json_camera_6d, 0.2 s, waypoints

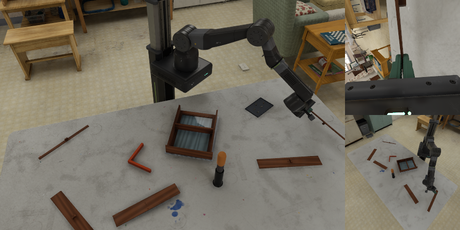R 743 -28 1513, 69 15 71, -55 74 38, 3. Base. Camera 1172, -3 -70 -71
{"arm": {"position": [0.743, -0.028, 1.513], "rotation": [0.468, 0.655, -0.593, -0.555, 0.740, 0.380], "gripper": 0.003}, "base": [0.000, 0.000, 0.000]}

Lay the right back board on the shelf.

{"arm": {"position": [0.702, -0.051, 1.497], "rotation": [0.497, 0.719, -0.486, -0.714, 0.657, 0.242], "gripper": 0.000}, "base": [0.000, 0.000, 0.000]}
